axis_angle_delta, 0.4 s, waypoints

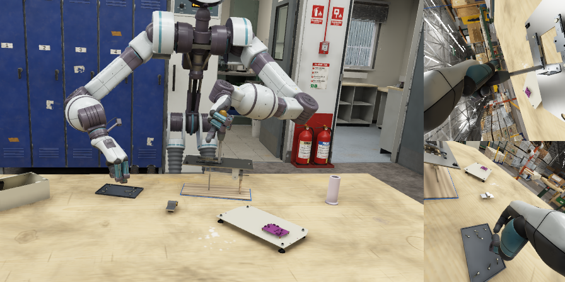R 664 -364 48, -5 11 -99, 88 47 0, 0, tips 24 46 133, 27 71 135, 9 54 93. L 729 30 256, 77 49 -41, -56 83 -5, 0, tips 85 -118 98, 31 -41 86, 8 -44 69. Base. Camera 1966 -312 532, -95 20 -24, 19 98 6

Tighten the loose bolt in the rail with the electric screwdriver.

right position: 0.0 0.0 0.0; thumb: 0.0 0.0 0.0; index: 0.0 -0.1 0.0; middle: 0.0 0.0 -0.1
left position: 0.0 0.1 0.2; thumb: -0.1 0.0 0.1; index: 0.0 -0.1 -0.6; middle: 0.0 -0.4 0.0
base: 0.0 0.0 0.0
